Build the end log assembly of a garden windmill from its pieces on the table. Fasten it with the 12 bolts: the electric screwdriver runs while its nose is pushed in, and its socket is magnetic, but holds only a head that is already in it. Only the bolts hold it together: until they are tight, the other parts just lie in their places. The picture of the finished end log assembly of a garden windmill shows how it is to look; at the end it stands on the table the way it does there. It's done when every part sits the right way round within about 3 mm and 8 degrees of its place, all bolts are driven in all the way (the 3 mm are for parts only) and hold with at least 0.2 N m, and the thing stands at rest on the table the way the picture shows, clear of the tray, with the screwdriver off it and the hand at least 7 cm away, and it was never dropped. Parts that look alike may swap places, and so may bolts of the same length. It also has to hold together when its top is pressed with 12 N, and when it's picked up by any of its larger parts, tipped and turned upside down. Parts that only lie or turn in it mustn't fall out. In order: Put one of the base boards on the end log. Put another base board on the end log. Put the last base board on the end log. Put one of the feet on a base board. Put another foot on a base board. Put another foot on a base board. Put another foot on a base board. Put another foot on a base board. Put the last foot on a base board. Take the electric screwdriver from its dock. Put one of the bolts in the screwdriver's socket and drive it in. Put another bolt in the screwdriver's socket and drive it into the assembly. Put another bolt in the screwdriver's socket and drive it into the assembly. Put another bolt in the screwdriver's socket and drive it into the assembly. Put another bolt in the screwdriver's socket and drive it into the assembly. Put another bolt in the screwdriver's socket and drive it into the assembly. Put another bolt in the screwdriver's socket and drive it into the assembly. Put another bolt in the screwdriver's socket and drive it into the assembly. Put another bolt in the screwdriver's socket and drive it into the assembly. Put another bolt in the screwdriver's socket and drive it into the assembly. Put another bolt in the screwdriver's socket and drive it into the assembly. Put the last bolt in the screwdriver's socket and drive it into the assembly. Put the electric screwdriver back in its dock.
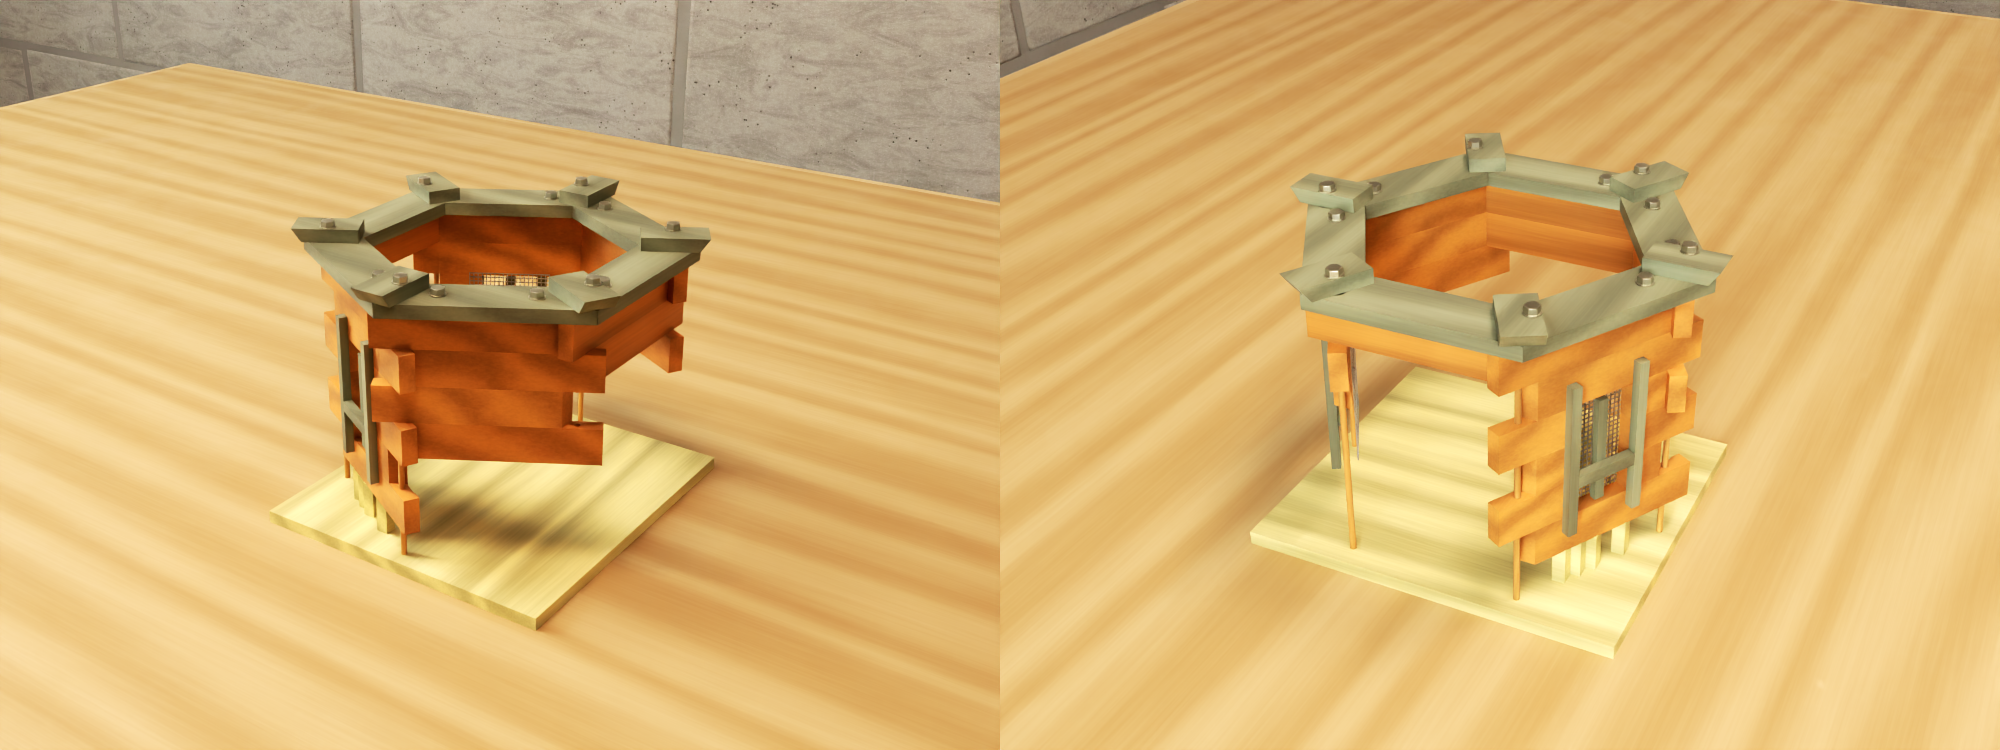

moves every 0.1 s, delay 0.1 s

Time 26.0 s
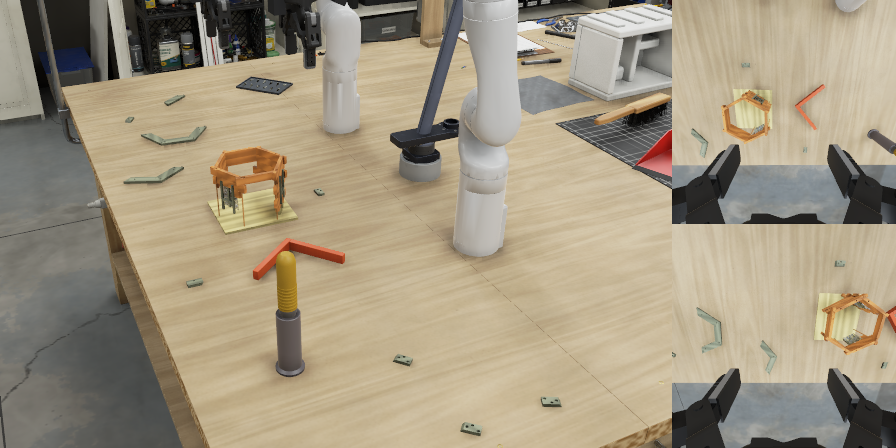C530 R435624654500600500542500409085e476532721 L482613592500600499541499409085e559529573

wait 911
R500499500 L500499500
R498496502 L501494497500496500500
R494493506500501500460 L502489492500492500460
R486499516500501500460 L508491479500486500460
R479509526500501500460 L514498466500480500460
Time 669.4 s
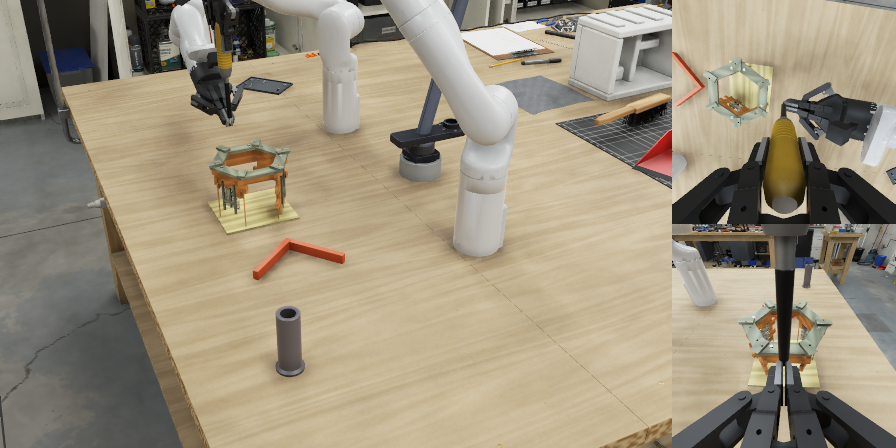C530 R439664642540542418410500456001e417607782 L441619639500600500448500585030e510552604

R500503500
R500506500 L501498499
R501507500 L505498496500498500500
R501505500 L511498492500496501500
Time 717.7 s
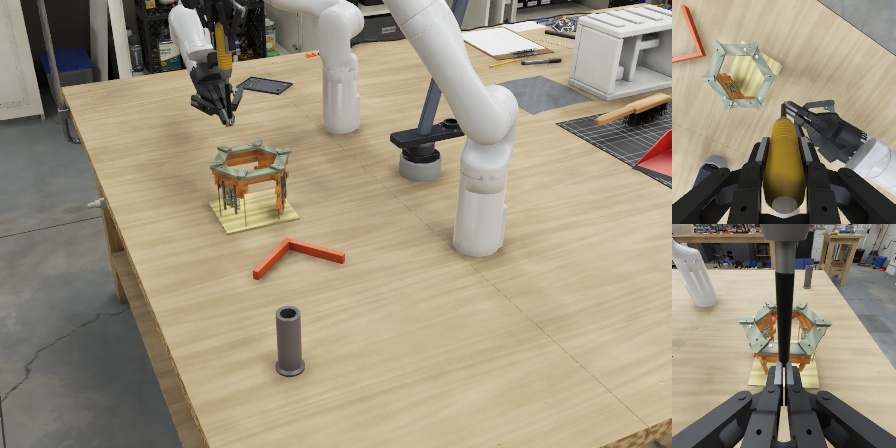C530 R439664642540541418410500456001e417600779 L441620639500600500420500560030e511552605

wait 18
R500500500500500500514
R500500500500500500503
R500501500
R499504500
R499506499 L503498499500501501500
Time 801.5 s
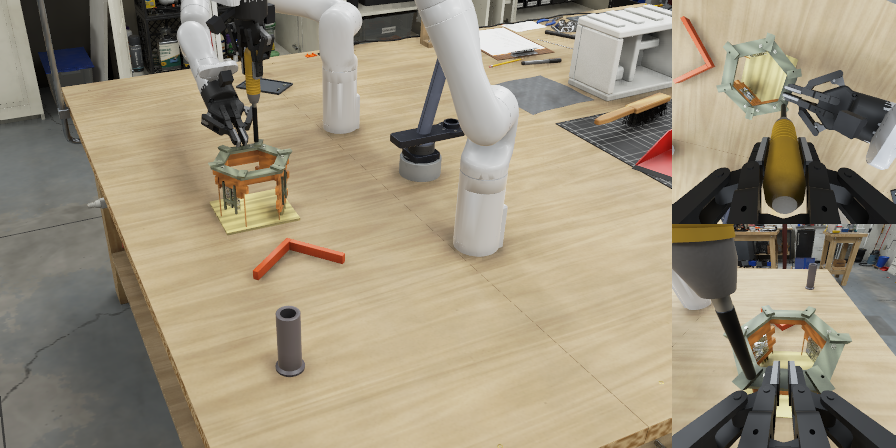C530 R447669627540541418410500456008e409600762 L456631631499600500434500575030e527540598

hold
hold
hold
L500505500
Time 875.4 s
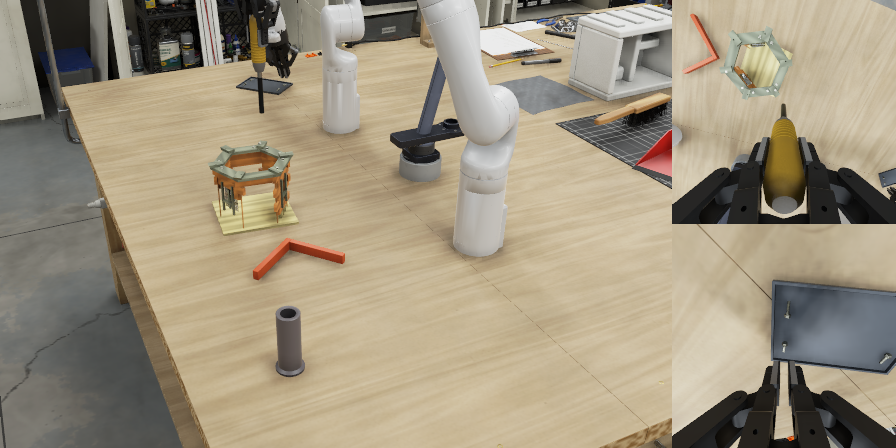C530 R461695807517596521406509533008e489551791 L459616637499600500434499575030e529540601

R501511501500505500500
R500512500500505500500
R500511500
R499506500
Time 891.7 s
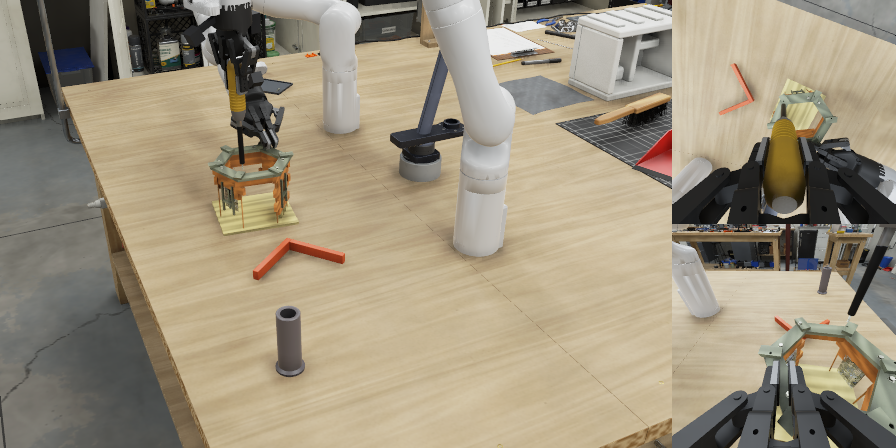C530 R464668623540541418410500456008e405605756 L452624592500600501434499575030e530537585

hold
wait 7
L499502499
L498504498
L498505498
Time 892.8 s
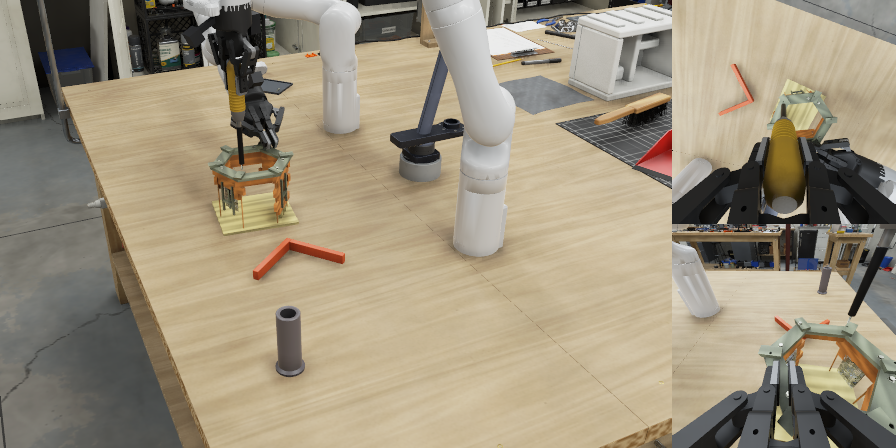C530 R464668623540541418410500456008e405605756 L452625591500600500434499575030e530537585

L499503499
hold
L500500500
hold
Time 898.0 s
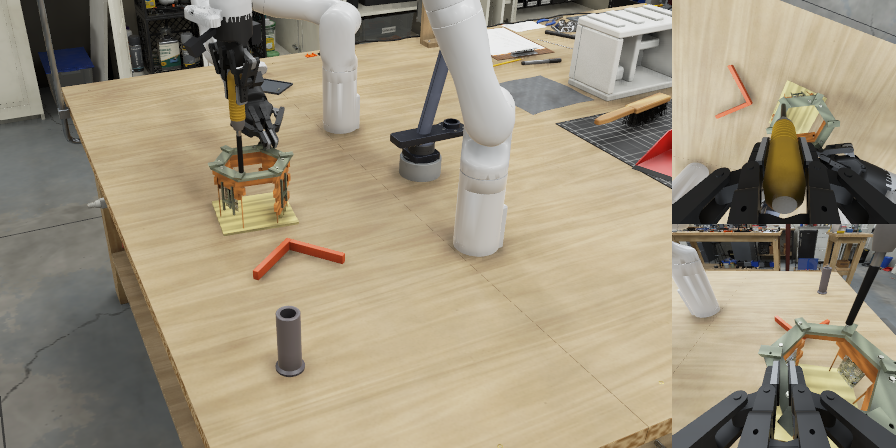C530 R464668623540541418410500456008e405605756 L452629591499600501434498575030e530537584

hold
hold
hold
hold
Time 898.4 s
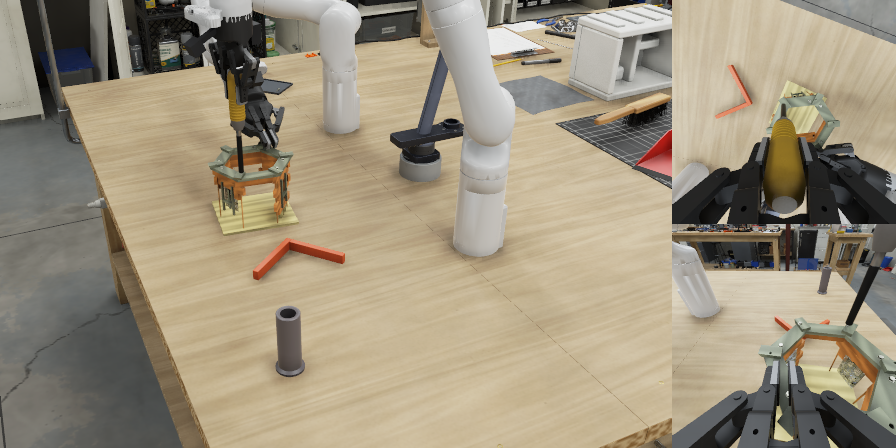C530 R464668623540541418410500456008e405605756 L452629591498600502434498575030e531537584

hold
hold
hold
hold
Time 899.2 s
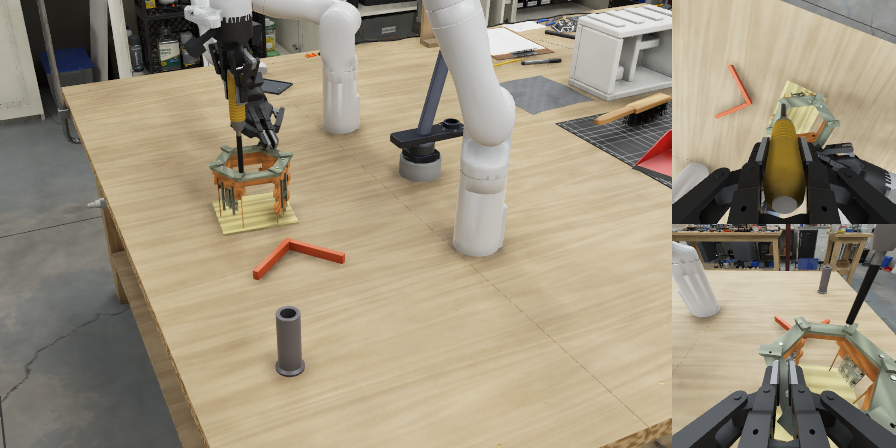C530 R464669623540541418410500456008e405605756 L452629591498600502434498575030e530537584

L500505500
L500505500
hold
L500505500
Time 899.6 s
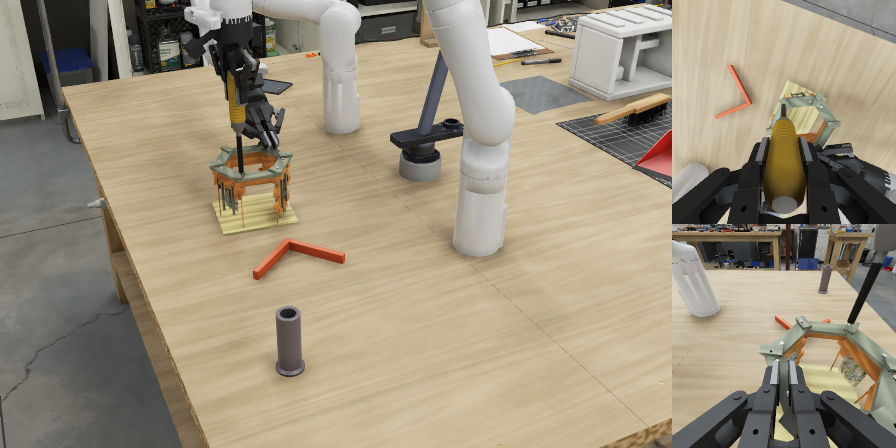C530 R464669623540541418410500455008e405606755 L452629591499600502434498575030e530537584

hold
L501506500
hold
hold
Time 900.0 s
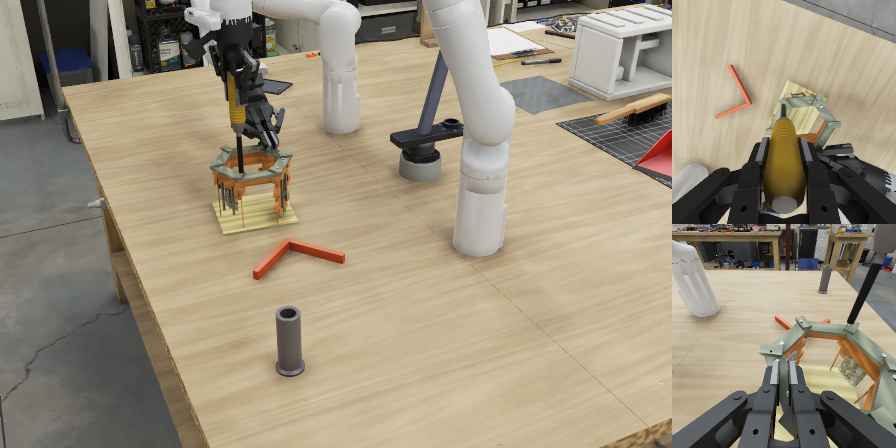C530 R464669623540541418410500455008e405605755 L452630591498600502434498575030e530537584

L500505501
L500506501
L500506500
hold
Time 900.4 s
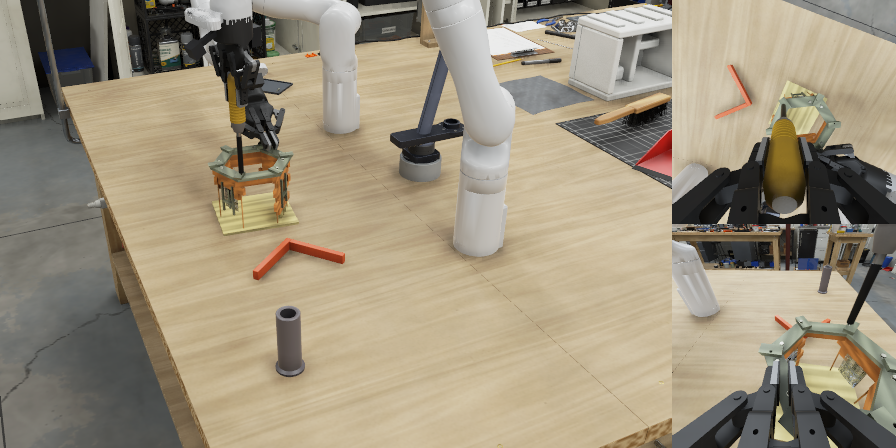C530 R464669623540541418410500455008e405605755 L452630591498600501434498575030e530537584

hold
hold
hold
L501506500
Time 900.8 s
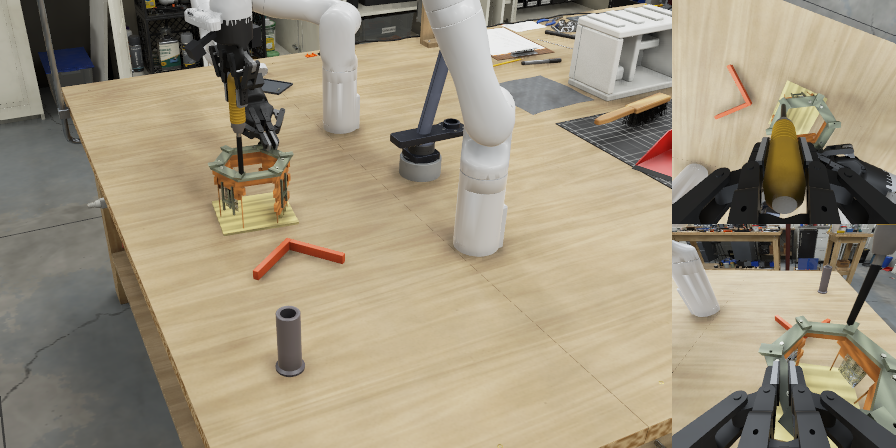C530 R464669623540541418410500456008e405605755 L452630591498600502434498575030e530537584

hold
hold
hold
hold
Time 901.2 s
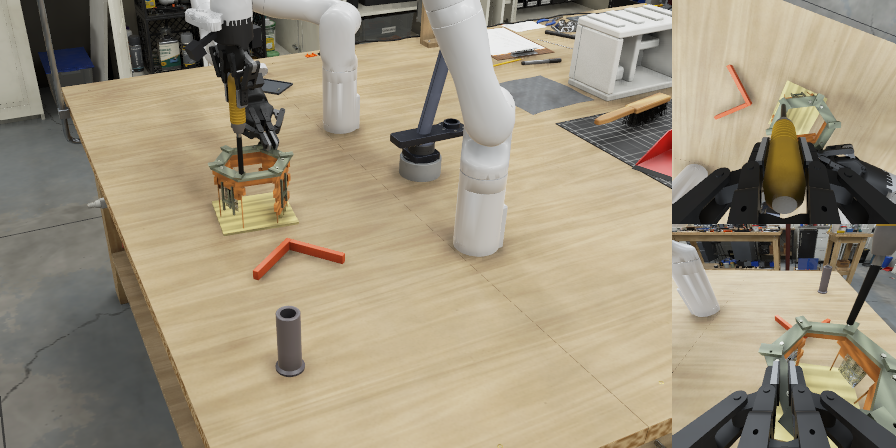C530 R464669623540541418410500456008e405605755 L452630591498600502434498575030e530537584

hold
L500505500
L500506500
hold
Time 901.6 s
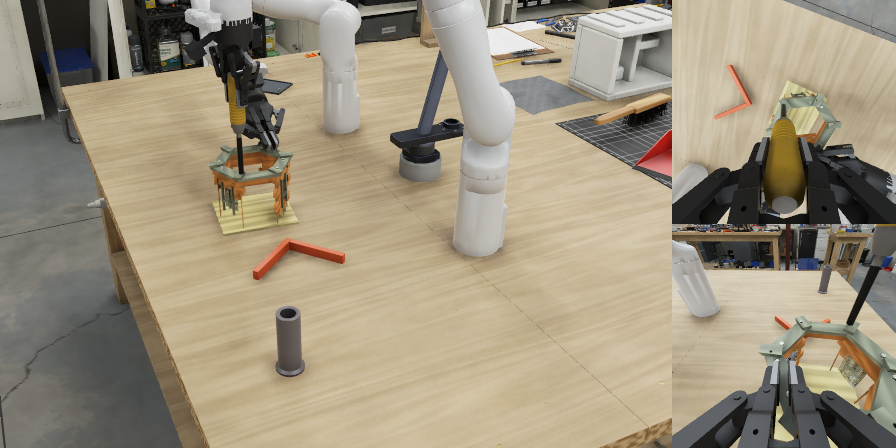C530 R464669623540541418410500456008e405605755 L452630591498600502434498575030e530537584

L500506500
hold
L500506500
hold
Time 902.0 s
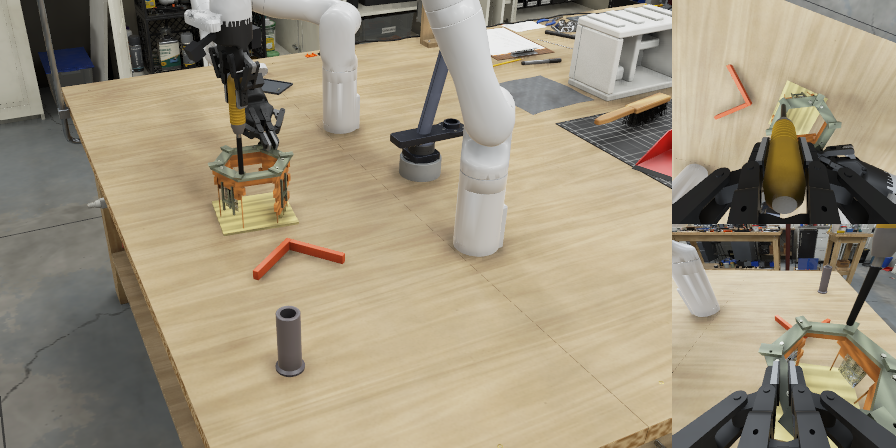C530 R464669623540541418410500456008e405605755 L452631591499600502434498575030e530537584

hold
hold
hold
hold
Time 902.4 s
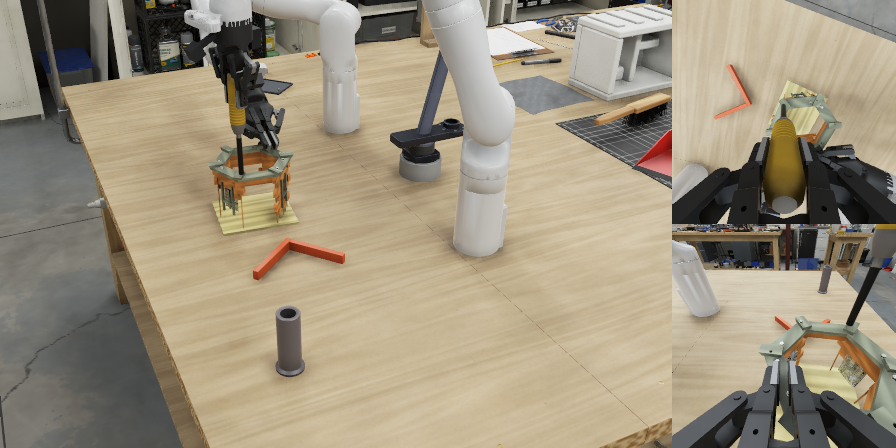C530 R464669623540541418410500456008e405605755 L452631591499600501434498575030e530537584

hold
L500505499
hold
hold
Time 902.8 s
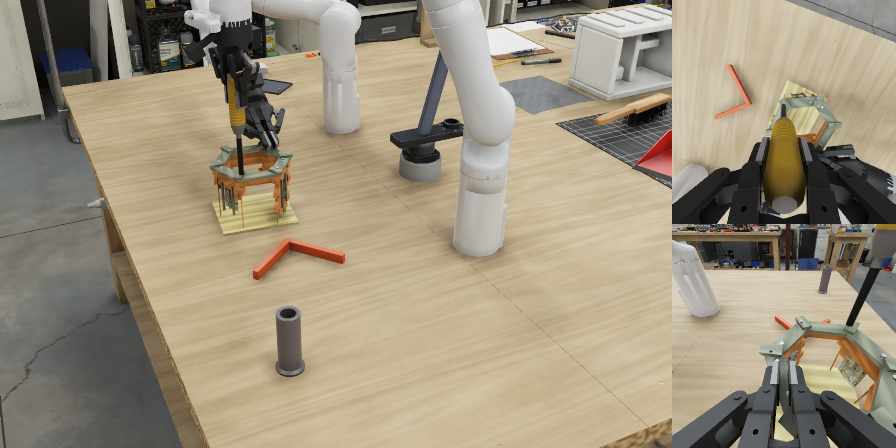C530 R464669623540541418410500456008e405605755 L452631591499600502434498575030e530537584

L500505500
hold
hold
hold
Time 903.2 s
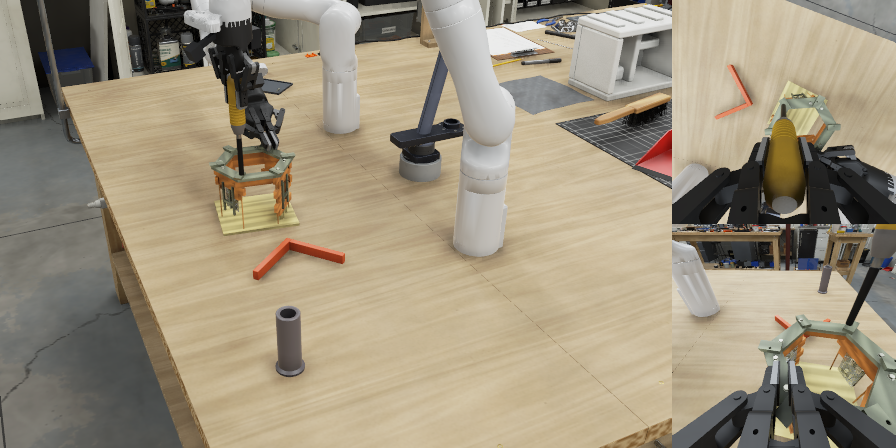C530 R464669623540541418410500455008e405605755 L452631590499600501434499575030e530537584

hold
hold
hold
hold
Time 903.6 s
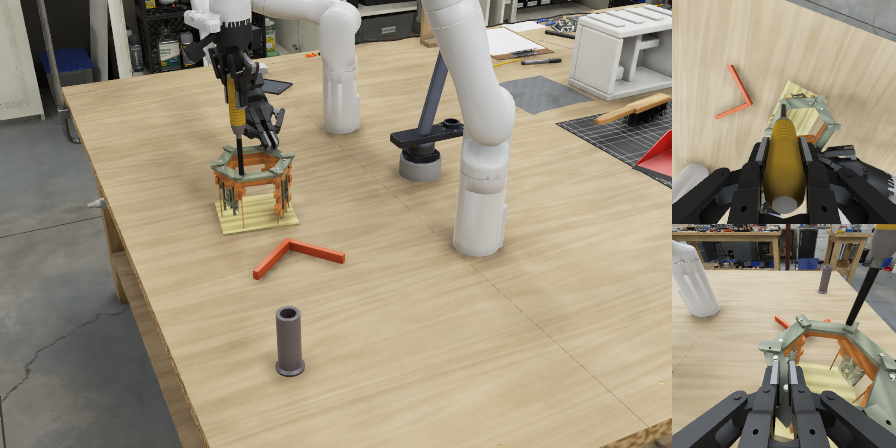C530 R464669623540541418410500456008e405605755 L452631590499600501434499575030e530537584

hold
hold
hold
hold
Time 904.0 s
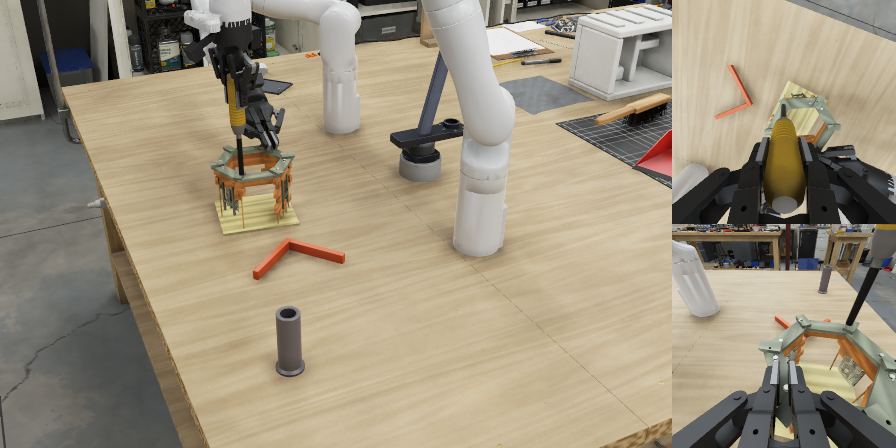C530 R464669623540541418410500456008e405605755 L452631590499600501434499575030e530537584

hold
hold
hold
hold
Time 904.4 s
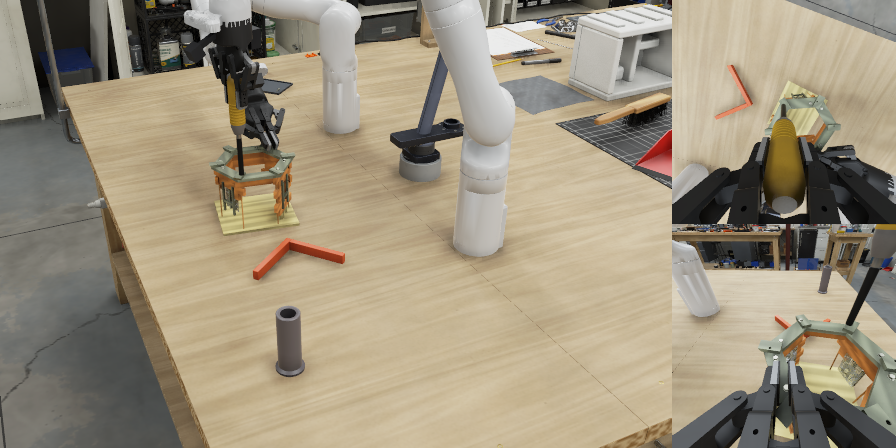C530 R464669623540541418410500456008e405605755 L452631590499600501434499575030e530537584

hold
hold
hold
L500503500
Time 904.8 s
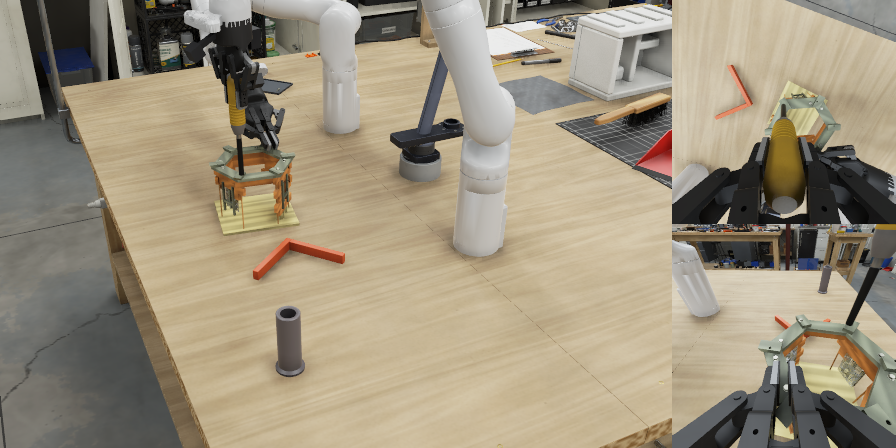C530 R464669623540541418410500455008e405605755 L452631590499600501434499575030e530537584

L500499501
L500495501
L501493502
L501490502
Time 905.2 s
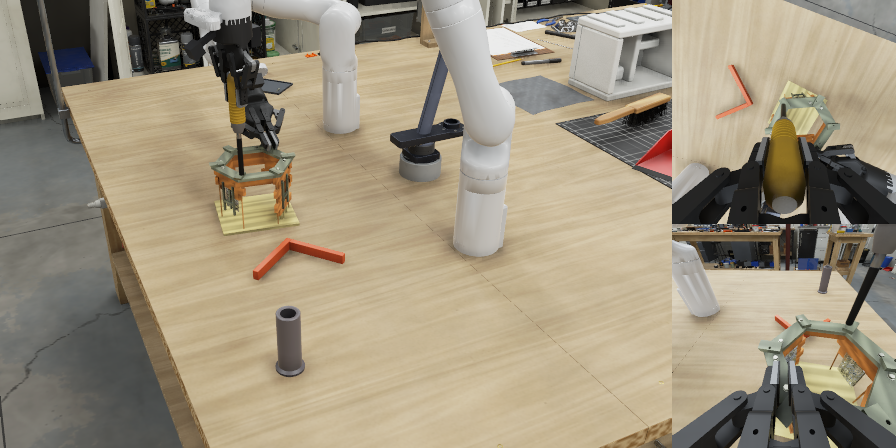C530 R464669623540541418410500456008e405605755 L452630590499600501434499575030e530537584

L499486501
R499500500 L498483499500500500500
R499498500 L499479499
R498497501 L499475501
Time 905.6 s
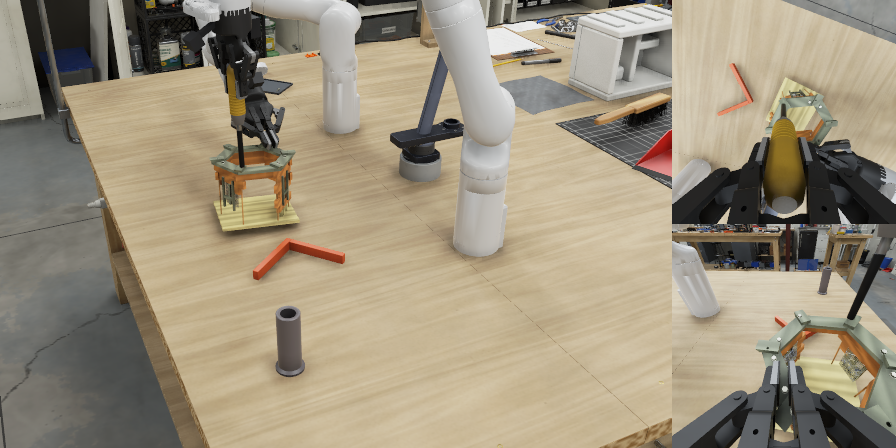C530 R464669623540541418410500455008e405605756 L452626591500600502434498575030e530537584

R497495506 L501479507499500500500
R492493513 L503484515499500499500
R489489523 L505490525
R487487531501501499500 L507495533
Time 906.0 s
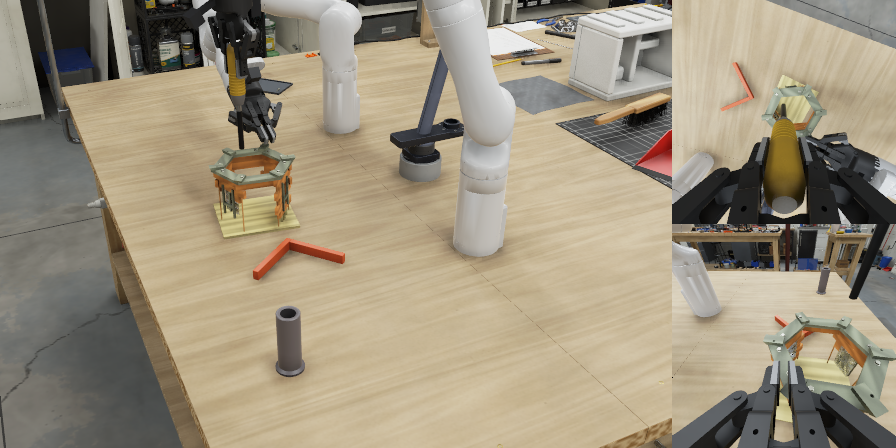C530 R462666627540541418410500456008e407604760 L453616595499600501434499575030e531536585

R488488534504503495500 L508498537
R491488534507505491500 L508498538
R492489535511508487500 L508497537e503501515
R493490537514511483500 L507498537
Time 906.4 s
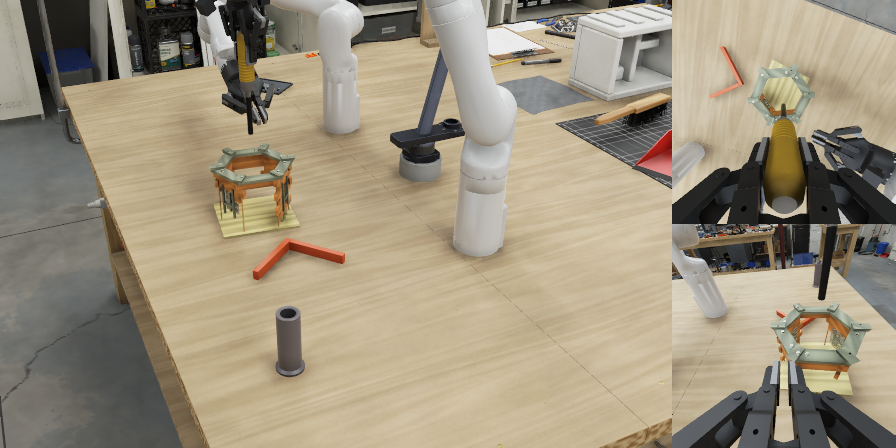C530 R457661641539544419408511462008e417598777 L456615610499600500434499575030e532536589

R495491538516513481500e542455522 L506499536
R496493539516514481500 L506500536
R497495539516515481500 L507499535
R497497540516516481500 L507498532
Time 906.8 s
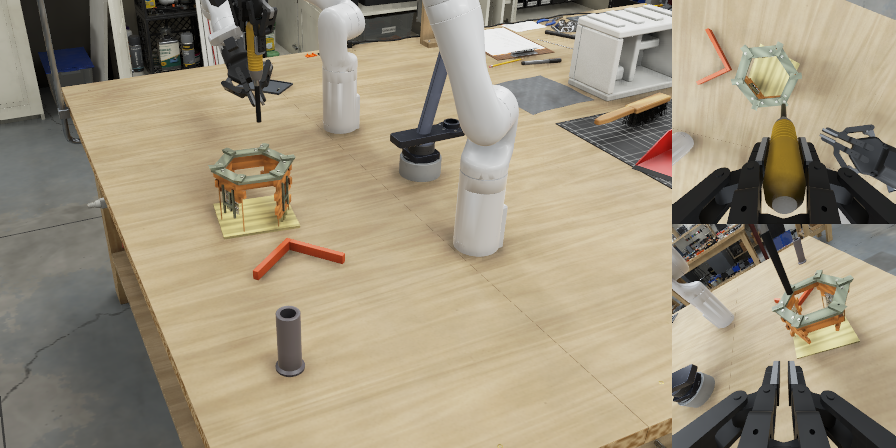C530 R455657658536552422410541486008e435580787 L459615626499600500434500575030e532537595

R499497539516516482500 L505498523
R499496539516516482500 L503498513
R499496538515517482500
R497497538515518482500
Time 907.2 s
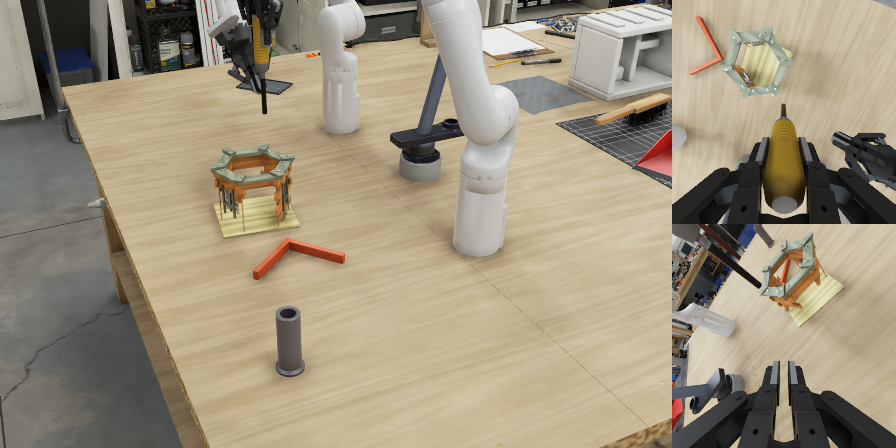C530 R454656675532560427425563519008e456563790 L461615634499600500434500575030e532539599

R498499539515518483500 L499500500
R498499540514519483500
R499500540514519483500 L500499500
R498502539514520484500
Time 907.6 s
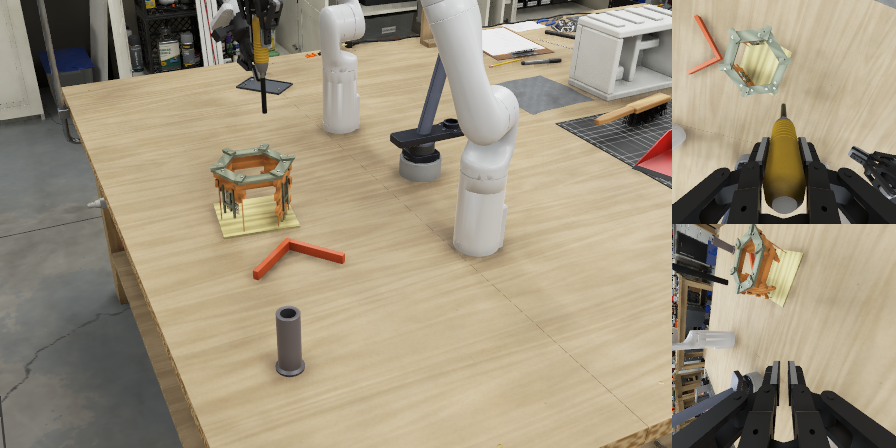C530 R454655691528567431452572550008e475549784 L461615634500600500434499575030e531539599

R497502539514520484500
R498502539513521484500
R499503539513521485500
R500504539513521485500
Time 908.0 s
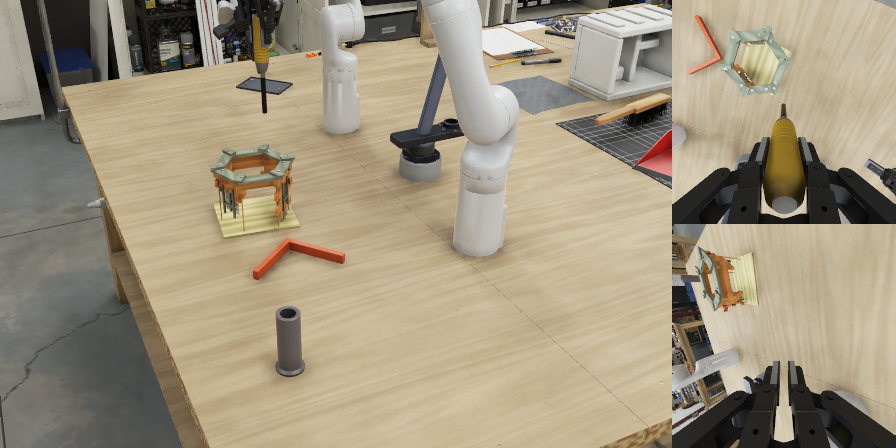C530 R454655708524573436487567573008e486541774 L461615634499600500434499575030e532539599

R500505540513522486500
R501506540513523486500
R501507539512523487500e507495489
R501508538511523487500
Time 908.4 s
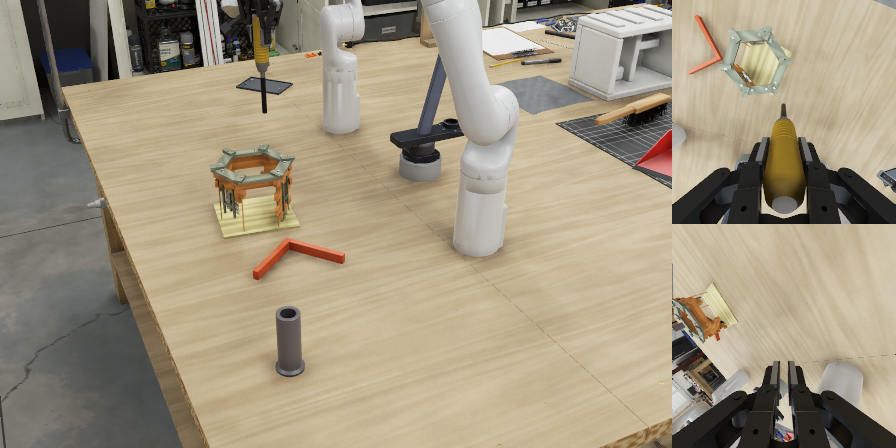C530 R454657725519580443526552581008e491536766 L461615634499600500434499575030e532539599

R500508538511524488500
R499508538511524488500
R499509539511524489500
R500510539511524489500
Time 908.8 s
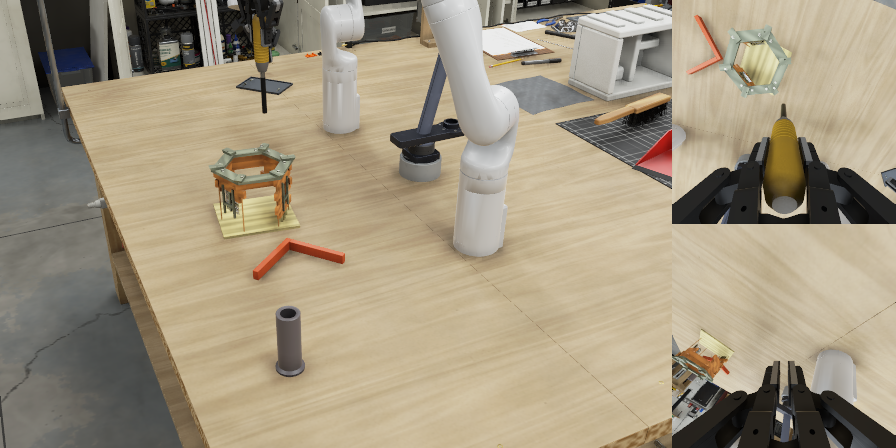C530 R454660740514585449561533572008e493535763 L461615634499600500434499575030e532539599

R499510538510525490500
R500512537509525490500e499502505
R501513537509526491500
R502513536509526491500
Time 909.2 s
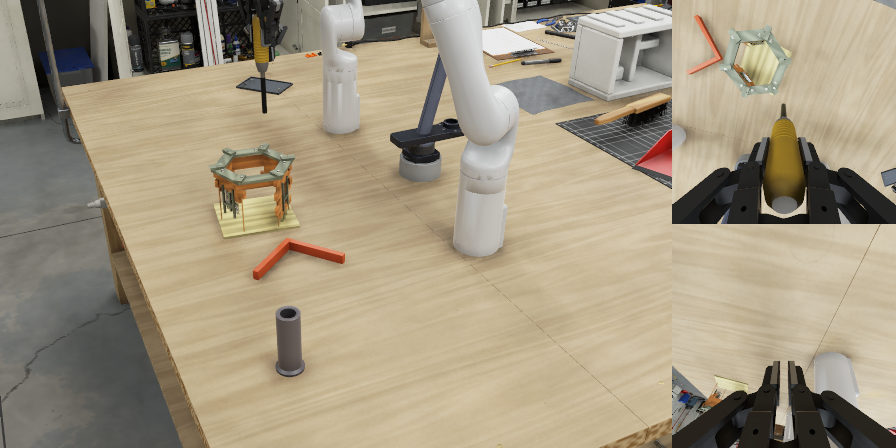C530 R454665756509589456587514547008e492536764 L461615634499600500434499575030e532538599

R501514536508526492500
R500516536508526492500
R500518536507527493500
R501521535507527494500
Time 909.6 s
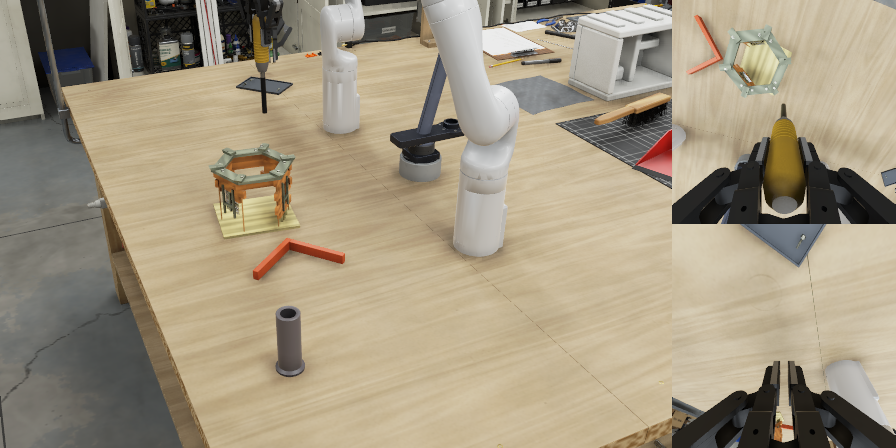C530 R455671772504593463600499510008e490537767 L461615634499600500434499575030e532538599

R501523533507527494500e494508515
R500524530506526494500
R501526528505522496500
R500527525504517497500
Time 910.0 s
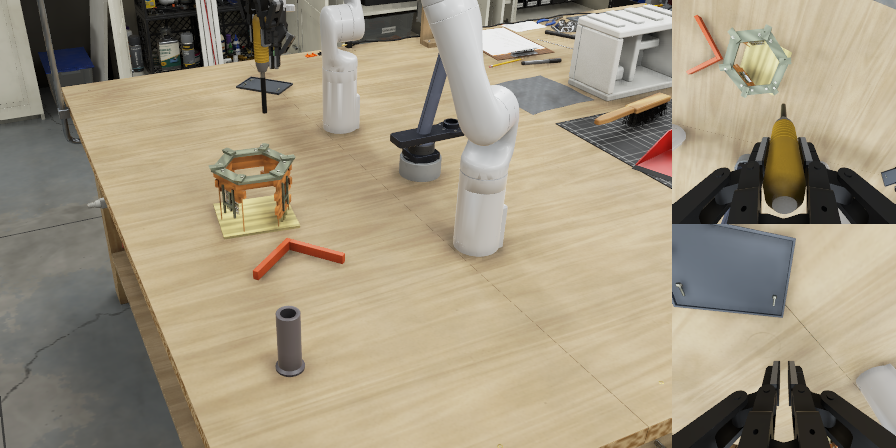C530 R455681785499595470595491471008e487541774 L461615634499600500434499575030e532538599

R500528519503510498500
R500526513502504500500
R501519506501501500500
R500511502
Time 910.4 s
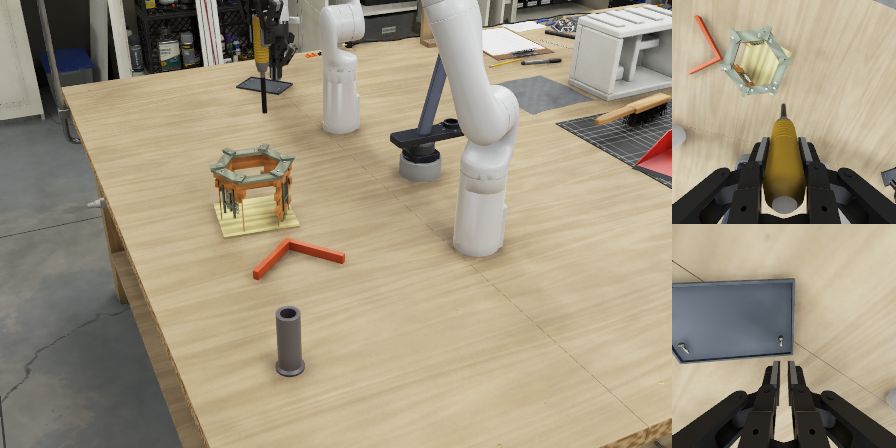C530 R455693793497596473590491458008e483547784 L461615634499600500434499575030e532538599

R499505499
hold
hold
hold
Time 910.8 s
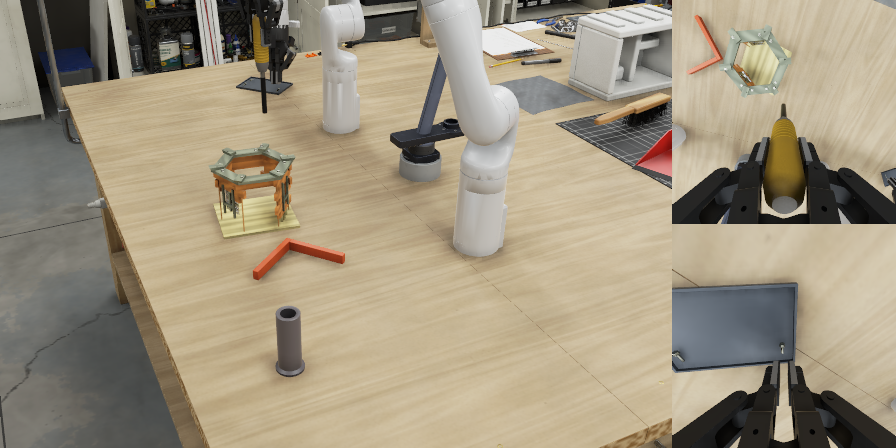C530 R455695793498596473590490458008e482549786 L461615634499600500434499575030e532539599

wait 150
R500501500
R500505500
R500509500500499500500
R500512499
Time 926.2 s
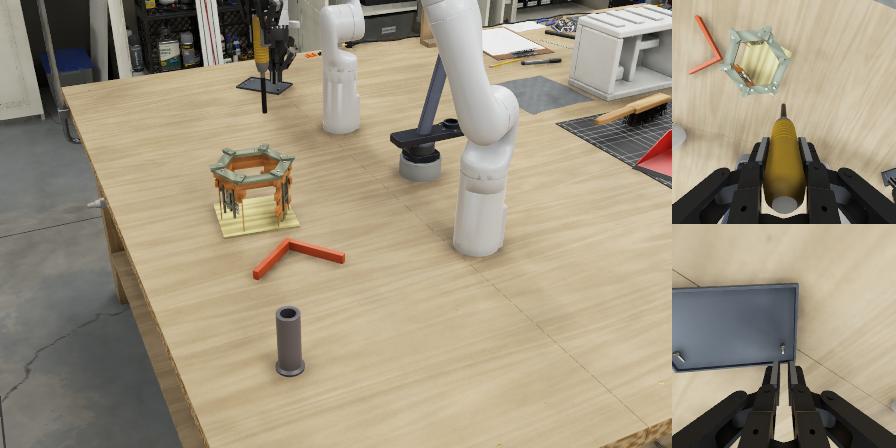C530 R455695793498596473590491458008e481549786 L461615634499600500434499575030e532539599

R500512500500499500500
R501510499
R501506499
R501503499500500500497
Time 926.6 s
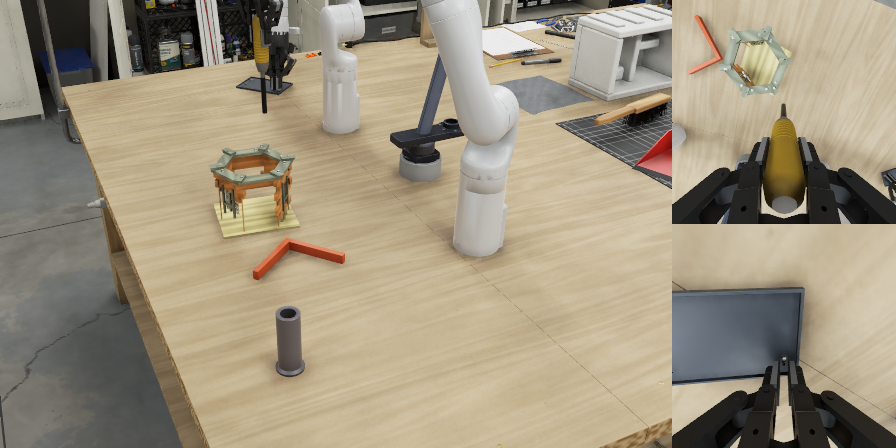C530 R455700793498596473591491460007e480552789 L461615634499600500434499575030e532539599

hold
hold
hold
hold
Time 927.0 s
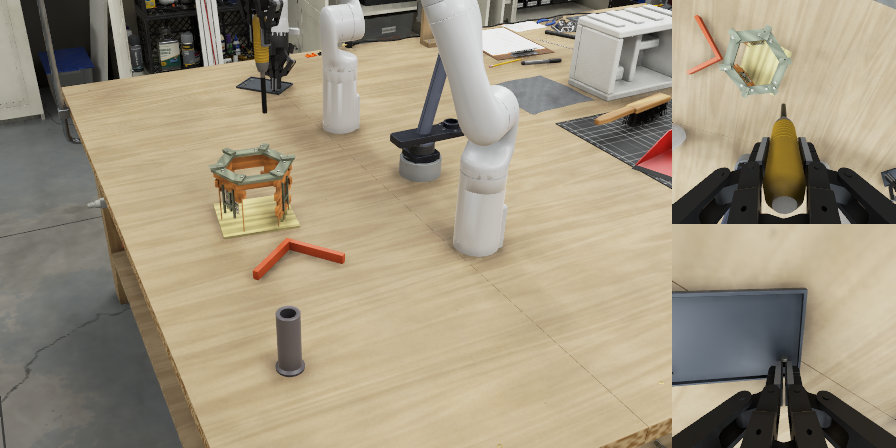C530 R455700793498596474591491460002e480552789 L461615634499600500434499575030e532539599

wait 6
R501500498 L499499500
R501494498 L496500499500502500500
R501486497499498500500 L492500499500505500500
R503474495499494501500e513485483 L487500498500508500500
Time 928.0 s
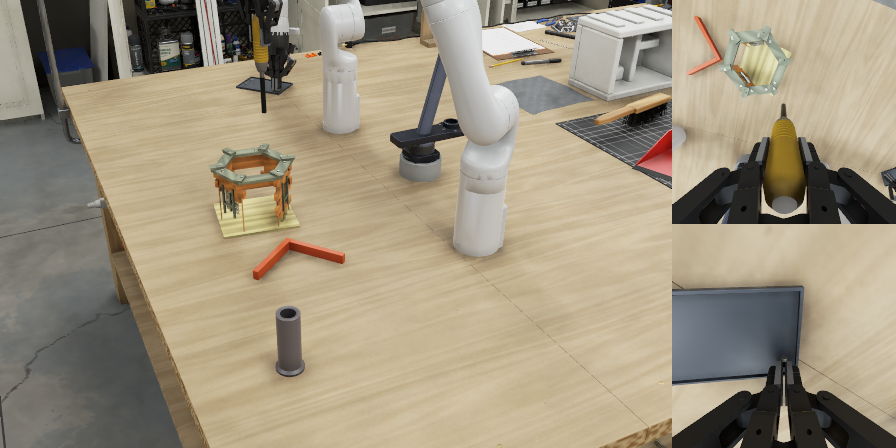C530 R455700792498596473591490460002e480552789 L460615634499600500435499576030e531539599

R507468489498489502500 L483499499500510500500
R510465486497482503500 L481500499500511500500
R512467482495477504500 L480500500500511500500
R513470480494474505500 L480500501500511500500
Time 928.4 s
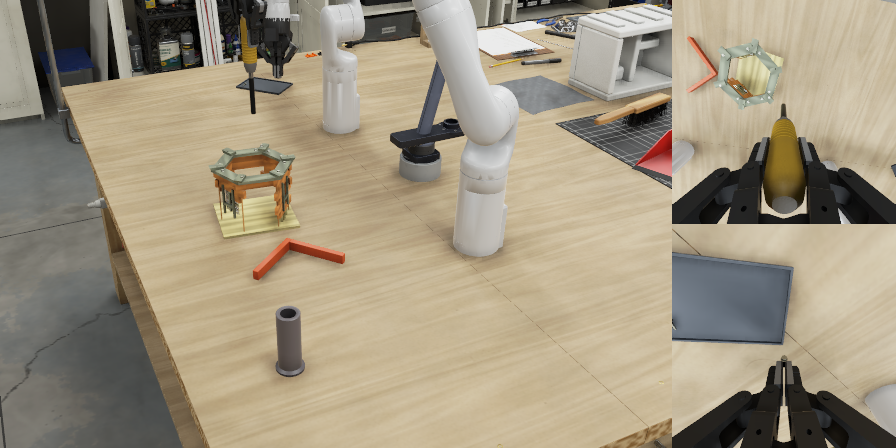C530 R458687788500596471597492475002e486544780 L454615634500600500446500584030e525542601

R513473476493473506500 L482501501500510500500
R514475474493473506500e518491487 L488501500500507500500
R514476472492473506500 L494500500500505501500
R514477471492473507500
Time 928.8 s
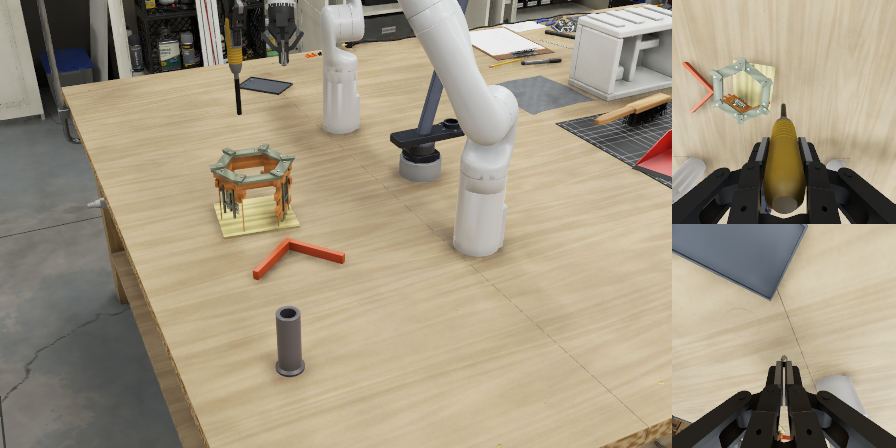C530 R463675779505593464599500514002e494539773 L447615634500600500458500591030e517547602

R511478469491474508500 L499499500
R508481467491474508500
R506484465491474509500
R505485465490475509500
